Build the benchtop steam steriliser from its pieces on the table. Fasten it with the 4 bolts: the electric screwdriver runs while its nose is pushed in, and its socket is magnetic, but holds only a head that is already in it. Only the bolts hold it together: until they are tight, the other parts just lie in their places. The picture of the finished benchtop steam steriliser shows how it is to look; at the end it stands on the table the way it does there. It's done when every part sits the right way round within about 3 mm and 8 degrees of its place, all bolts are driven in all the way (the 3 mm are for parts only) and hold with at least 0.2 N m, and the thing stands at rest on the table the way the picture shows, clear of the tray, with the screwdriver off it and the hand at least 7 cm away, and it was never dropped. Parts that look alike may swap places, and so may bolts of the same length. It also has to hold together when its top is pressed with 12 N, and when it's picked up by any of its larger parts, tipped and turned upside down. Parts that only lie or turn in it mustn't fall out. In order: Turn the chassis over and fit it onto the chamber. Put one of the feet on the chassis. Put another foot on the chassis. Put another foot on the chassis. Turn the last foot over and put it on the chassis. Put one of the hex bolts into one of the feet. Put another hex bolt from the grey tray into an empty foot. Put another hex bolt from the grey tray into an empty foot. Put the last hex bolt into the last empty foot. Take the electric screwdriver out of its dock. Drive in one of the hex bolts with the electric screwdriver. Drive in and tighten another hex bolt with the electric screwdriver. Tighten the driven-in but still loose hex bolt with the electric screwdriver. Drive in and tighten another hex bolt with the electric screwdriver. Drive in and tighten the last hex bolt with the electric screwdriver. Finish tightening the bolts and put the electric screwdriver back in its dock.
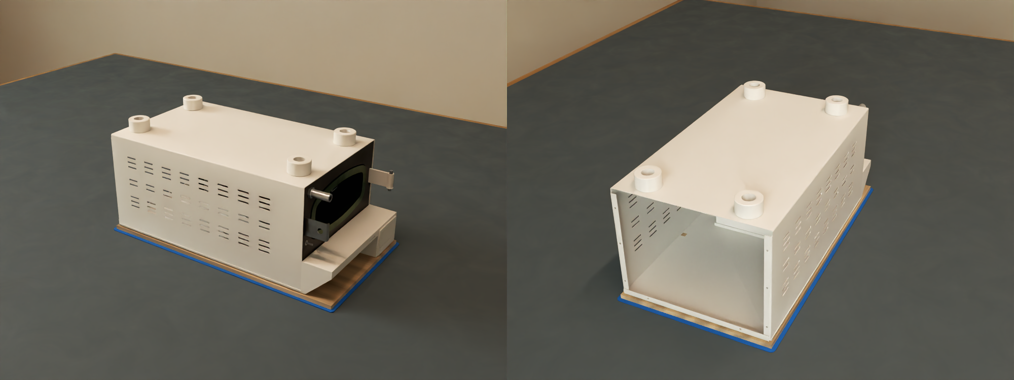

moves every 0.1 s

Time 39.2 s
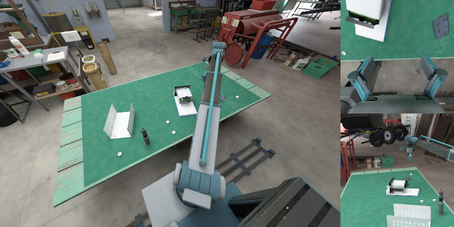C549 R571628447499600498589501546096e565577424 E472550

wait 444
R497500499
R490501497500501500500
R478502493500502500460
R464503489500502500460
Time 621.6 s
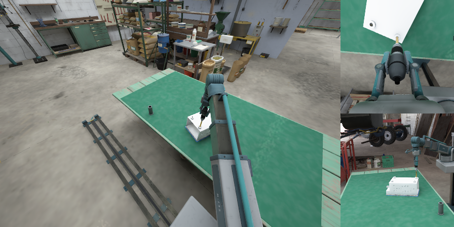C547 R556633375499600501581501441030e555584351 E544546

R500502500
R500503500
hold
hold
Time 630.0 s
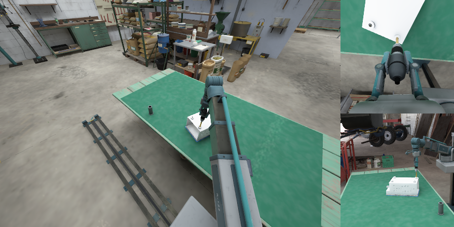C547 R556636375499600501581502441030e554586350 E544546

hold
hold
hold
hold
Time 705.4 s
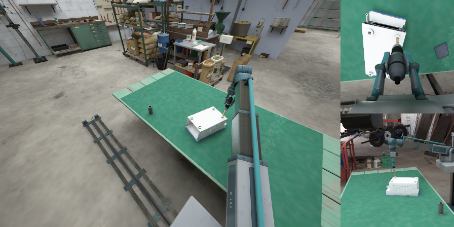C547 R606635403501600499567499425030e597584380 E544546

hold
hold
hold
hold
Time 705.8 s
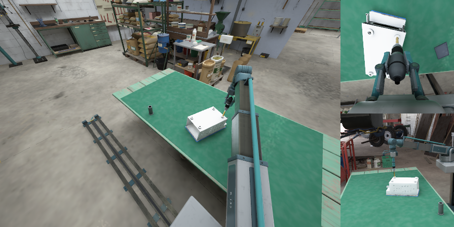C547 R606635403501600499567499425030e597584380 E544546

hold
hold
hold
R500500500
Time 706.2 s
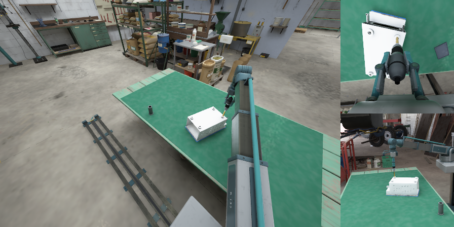C547 R606635403501600499567499425030e597584380 E544546

R500502500
R500505500
R500507500
hold
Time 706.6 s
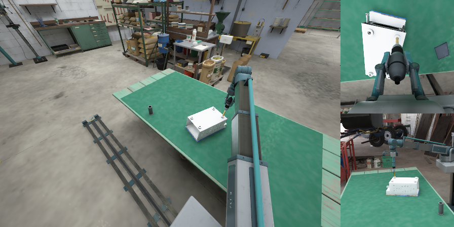C547 R606636403501600499567499425030e597585380 E544546

hold
hold
hold
hold
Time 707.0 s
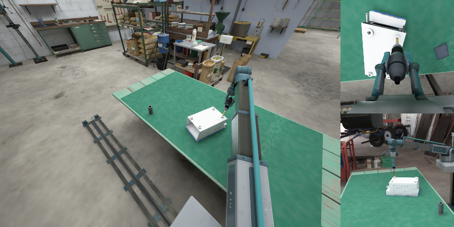C547 R606636403501600499567499426030e597585380 E544546

hold
hold
R500505500
hold
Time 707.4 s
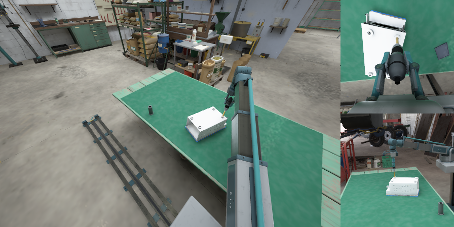C547 R606636403501600499567499426030e597585380 E544546

hold
hold
hold
hold
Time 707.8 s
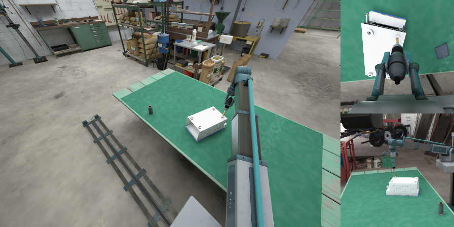C547 R606636403501600499567499426030e597585380 E544546

hold
hold
hold
hold
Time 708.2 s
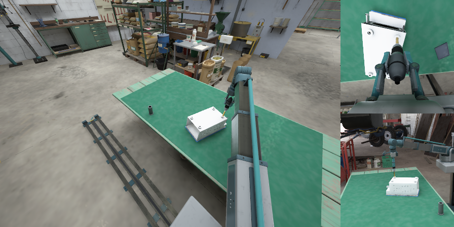C547 R606636403501600499567499426030e597585380 E544546

hold
hold
hold
hold
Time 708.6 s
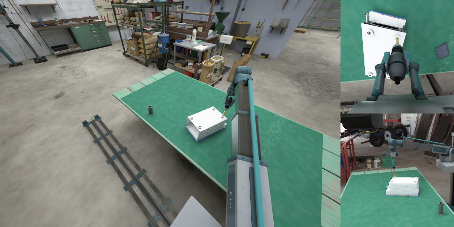C547 R606636403501600499567499426030e597585380 E544546

hold
hold
hold
hold
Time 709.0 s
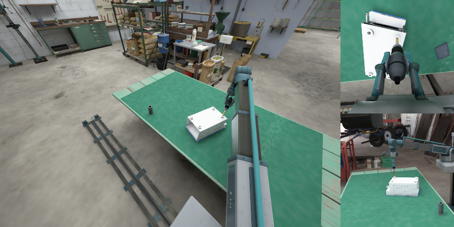C547 R606636403501600499567499426030e597585380 E544546

hold
R500504500
R500503500
R500502500
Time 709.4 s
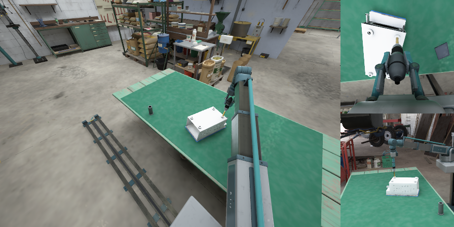C547 R606636403501600499567499426030e597585380 E544546

R500502500
hold
hold
hold
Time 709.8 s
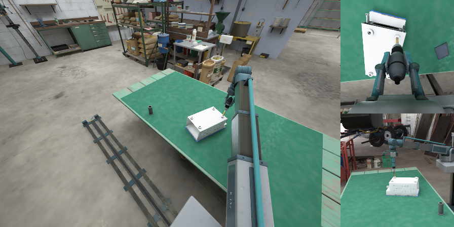C547 R606636403501600499567499426030e597585380 E544546

hold
hold
R500501500
R500498500
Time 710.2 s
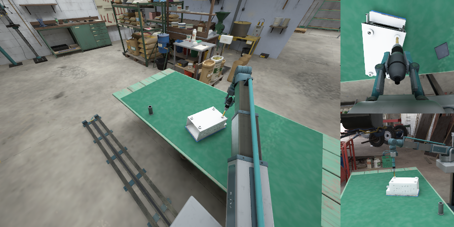C547 R606636403501600499567499426030e597585380 E544546

R500494500
R500491500
R501486501
R504484503
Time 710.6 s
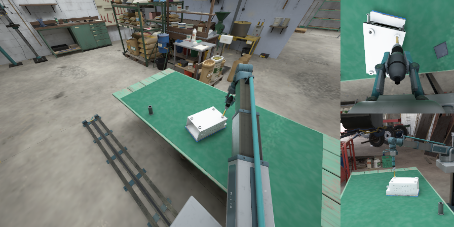C547 R606632403501600499567499425030e597582380 E544546

R505487505
hold
R501496501
hold
hold
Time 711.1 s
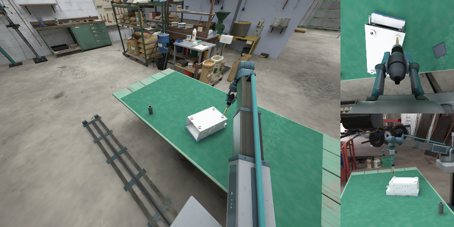C547 R607630404501600499567499425030e598579381 E544546

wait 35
R499499501
R497497505500502500500
R494494512500504500500
R488493525501509500500
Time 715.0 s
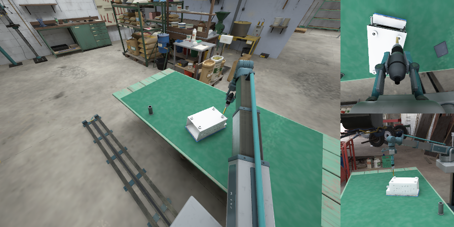C547 R606629407501600499564499423030e598579383 E544546

R482493537501513501500
R478496544501516501500
R476499544501516501500
R481503535501512501500
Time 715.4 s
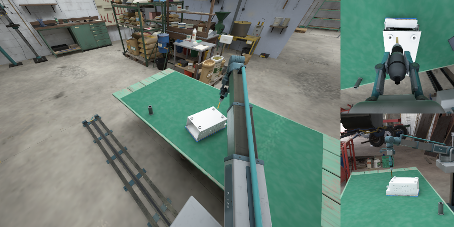C547 R598628421500600500549500413030e592577396 E544546

R488505524501508501500
R494505512
hold
hold
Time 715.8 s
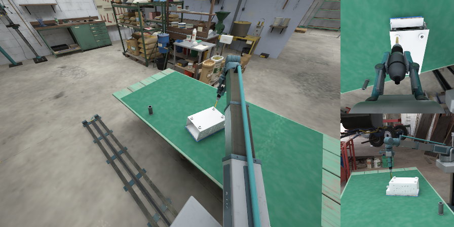C547 R596630426499600500545501411030e590579402 E544546

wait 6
R500499500500501500500
hold
hold
hold
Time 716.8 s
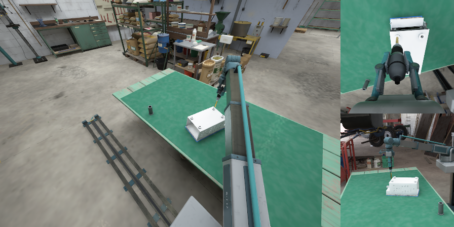C547 R596630426499600501544501410030e590579402 E544546

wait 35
R500499500500501500500
R499500499500503500500
R498501499500506500500
R497502498500510500500
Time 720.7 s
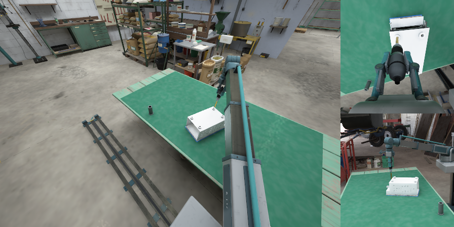C547 R596630425499600501541501409030e590579401 E544546

R497503498500512500500
R498504498500514500500
R499504499500514500500
R499504499500513500500
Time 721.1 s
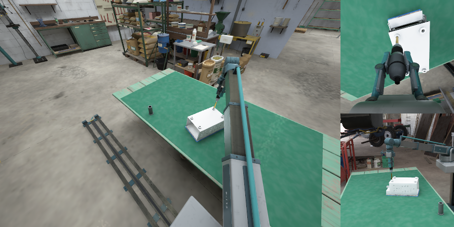C547 R595632425499600501524501403030e589580401 E544546

R499503499500511500500
R499503499500508500500
R500501500500505500500
R500500500
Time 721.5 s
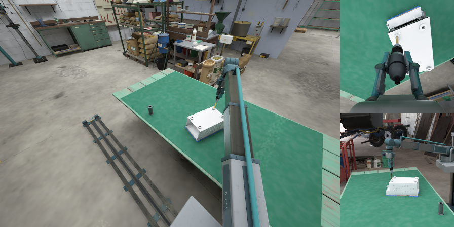C547 R595633425499600501515501401030e589581401 E544546

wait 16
R500500500
R500503499
R501505499501500501500
R501505499
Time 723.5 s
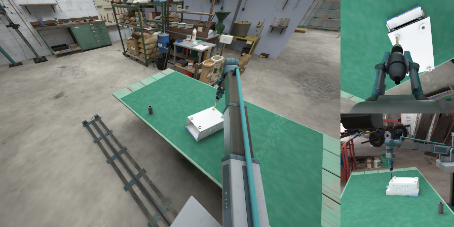C547 R595634424499600501515501401030e589582400 E544546

hold
hold
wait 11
R500500500
R500501500
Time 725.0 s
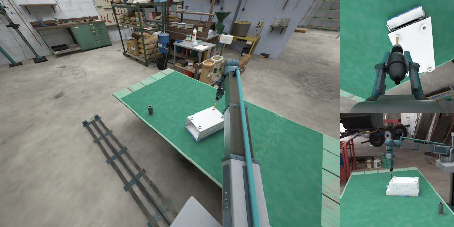C547 R595635424498600502515502401030e589583400 E544546

hold
hold
hold
hold
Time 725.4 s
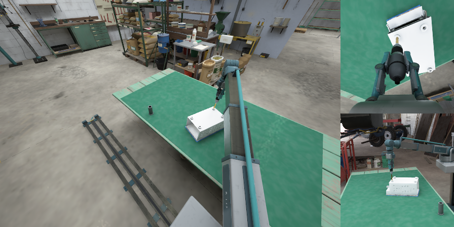C547 R595635424498600502515502401030e589584400 E544546

hold
hold
hold
hold
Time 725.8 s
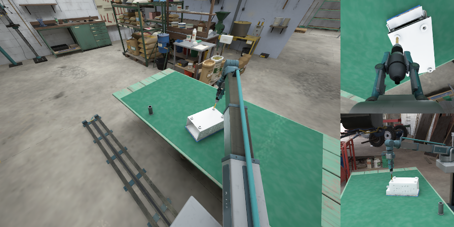C547 R595635424498600502515502401030e589584400 E544546

hold
hold
hold
hold
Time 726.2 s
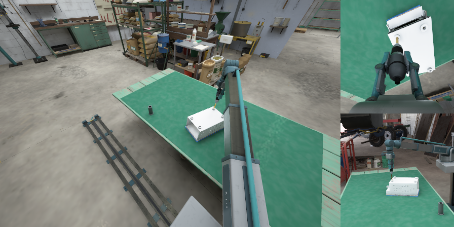C547 R595635424498600502515502401030e589584400 E544546

R500500500
R500502500
R500505500
R500508500
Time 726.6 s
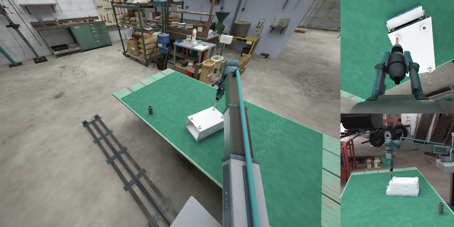C547 R595636425498600502515502401030e589584400 E544546

hold
hold
R500504500
hold
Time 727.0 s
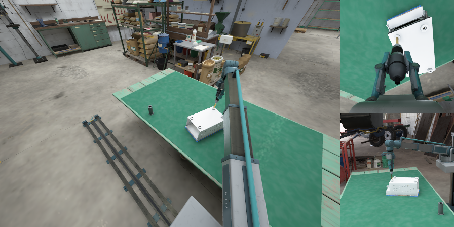C547 R595636425498600502516502401030e589585400 E544546

R500505500
hold
hold
hold
